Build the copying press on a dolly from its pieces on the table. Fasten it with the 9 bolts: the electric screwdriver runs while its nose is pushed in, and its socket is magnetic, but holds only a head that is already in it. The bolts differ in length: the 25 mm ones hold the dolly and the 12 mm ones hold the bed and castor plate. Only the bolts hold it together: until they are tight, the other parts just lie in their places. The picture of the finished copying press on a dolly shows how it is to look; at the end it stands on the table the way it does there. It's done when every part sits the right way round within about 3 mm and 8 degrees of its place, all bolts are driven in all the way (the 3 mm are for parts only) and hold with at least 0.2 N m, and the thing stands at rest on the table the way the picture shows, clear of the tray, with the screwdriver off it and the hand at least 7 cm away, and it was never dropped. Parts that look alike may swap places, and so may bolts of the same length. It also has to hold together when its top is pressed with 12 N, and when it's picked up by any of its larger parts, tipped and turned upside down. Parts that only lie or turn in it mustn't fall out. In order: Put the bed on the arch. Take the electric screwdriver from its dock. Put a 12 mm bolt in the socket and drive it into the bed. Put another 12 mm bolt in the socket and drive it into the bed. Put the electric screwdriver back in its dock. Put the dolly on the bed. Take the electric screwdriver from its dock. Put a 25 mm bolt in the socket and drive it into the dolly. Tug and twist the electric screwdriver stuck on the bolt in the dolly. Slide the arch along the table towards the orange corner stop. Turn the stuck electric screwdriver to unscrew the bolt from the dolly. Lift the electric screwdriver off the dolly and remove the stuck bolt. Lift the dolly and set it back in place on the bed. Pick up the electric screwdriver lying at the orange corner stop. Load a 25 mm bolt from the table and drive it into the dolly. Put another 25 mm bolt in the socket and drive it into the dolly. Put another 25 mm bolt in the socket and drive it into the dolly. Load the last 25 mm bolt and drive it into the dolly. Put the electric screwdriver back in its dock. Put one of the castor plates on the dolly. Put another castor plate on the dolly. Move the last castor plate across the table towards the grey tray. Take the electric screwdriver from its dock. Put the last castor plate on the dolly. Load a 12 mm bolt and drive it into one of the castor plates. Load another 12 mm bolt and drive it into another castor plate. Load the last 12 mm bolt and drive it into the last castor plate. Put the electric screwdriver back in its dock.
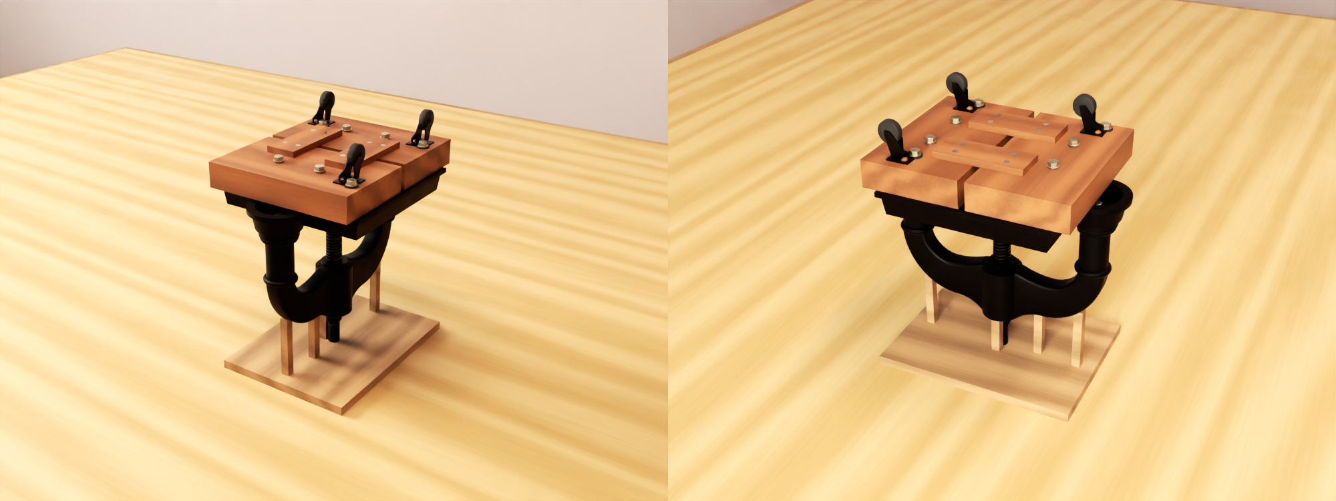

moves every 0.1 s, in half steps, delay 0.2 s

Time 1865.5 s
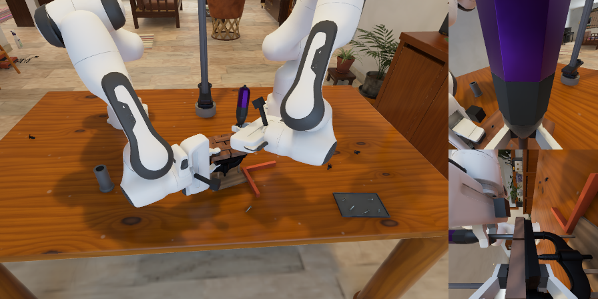C539 R498629407582501557499600500034e408538439 L511611421419511558559512580010e579517467

hold
hold
hold
hold
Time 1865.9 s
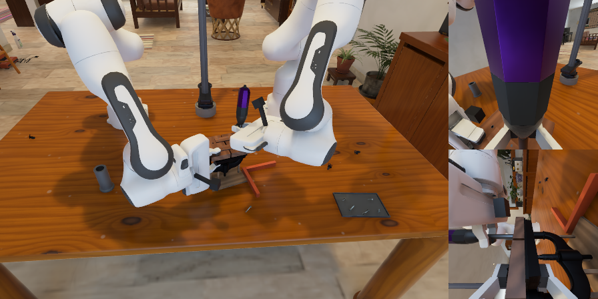C539 R498629407582501557499600500034e408538439 L511611421420511558559512580010e579517467

hold
hold
hold
hold
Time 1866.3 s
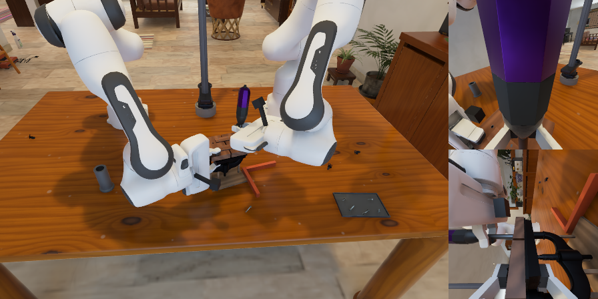C539 R498629407582501557499600500034e408538439 L511611421419511558559512580010e579517467

hold
hold
hold
hold
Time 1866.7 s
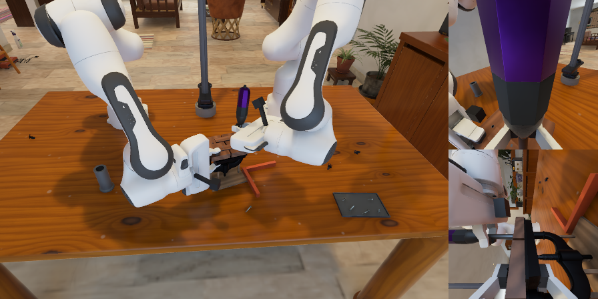C539 R498629407582501557499600500034e408538439 L511611421419511558559512580010e579517467

hold
hold
hold
hold
